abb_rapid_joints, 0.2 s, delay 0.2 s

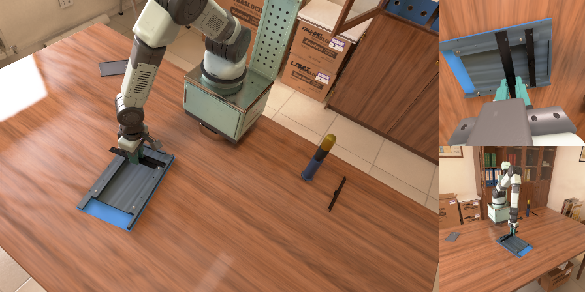R joints -5 43 -15 123 33 18 38, 390 -80 864, 0 0 -100, -97 -24 0, 18. Camera 781 397 1703, -56 -28 -78, -57 81 12
MoveAbsJ [-5.0,42.6,-14.8,122.9,33.5,18.4,37.9], vmax, fine, tool0;
g_MoveTo 18.1;

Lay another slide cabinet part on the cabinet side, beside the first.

MoveAbsJ [-1.7,47.3,-10.9,121.8,35.2,14.0,35.9], vmax, fine, tool0;
g_MoveTo 0.0;
